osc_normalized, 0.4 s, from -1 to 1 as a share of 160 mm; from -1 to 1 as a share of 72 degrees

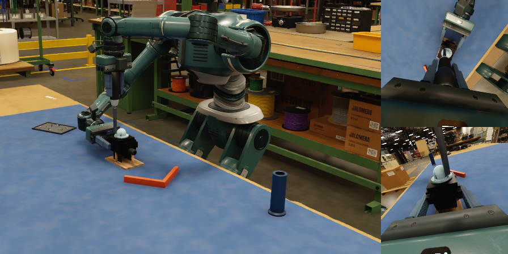R 455 33 818, -5 99 -14, 100 5 0, 72. L 470 44 1000, 0 0 -100, -98 -18 0, 34. Base. Camera 1268 1432 1377, -60 -74 -30, -78 62 2

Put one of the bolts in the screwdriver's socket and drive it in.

[0.000, 0.000, 0.000, 0.000, 0.000, 0.000, -0.12, 0.000, 0.002, 0.003, 0.000, 0.000, 0.000, 1.00, 0.000, 0.000, 0.000]
